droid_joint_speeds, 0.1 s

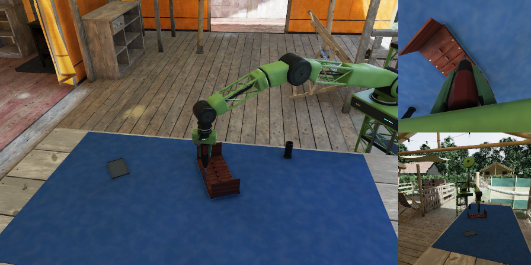R joints 3 70 42 2 67 120, 1171 -57 164, 2 3 -100, 83 -56 0, 34. Torso joints 727. Base. Camera 1643 1026 1097, -32 -77 -56, -92 40 -3

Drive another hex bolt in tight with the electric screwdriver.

[0.00, 0.01, -0.01, 0.00, 0.00, 0.00, 0.99, 0.000, 0.000, 0.000, 0.00]
